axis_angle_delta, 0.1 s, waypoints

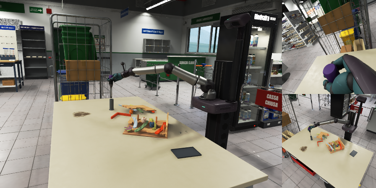R 772 -523 293, 88 1 -48, 0 -100 -1, 3, tips 16 38 123, 23 56 124, 6 55 124, -10 43 56, -22 41 51. Base. Camera 1198 1263 573, -38 -90 -22, -92 38 3

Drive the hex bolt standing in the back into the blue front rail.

position: 0.0 0.0 0.0; rotation: -0.60 0.25 -0.76 0.2; gripper: 0.0; thumb: 0.0 0.6 -0.2; index: 0.0 -0.3 -0.1; middle: 0.0 -0.4 -0.2; ring: 0.0 0.0 0.0; little: 0.1 0.0 0.1
base: 0.0 0.0 0.0
